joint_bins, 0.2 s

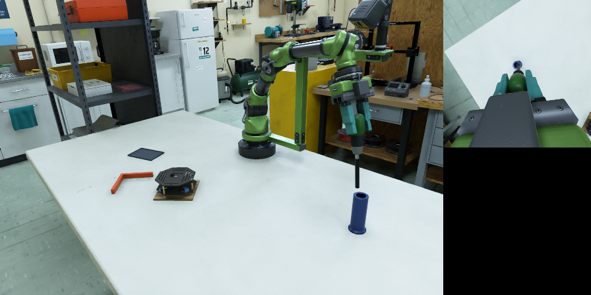R joints -59 42 31 43 -50 91 -19, 200 575 301, 12 37 -92, 95 -32 0, 36. Camera 946 965 590, -56 -73 -38, -77 63 -6

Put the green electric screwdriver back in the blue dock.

132 131 141 135 119 121 139 1
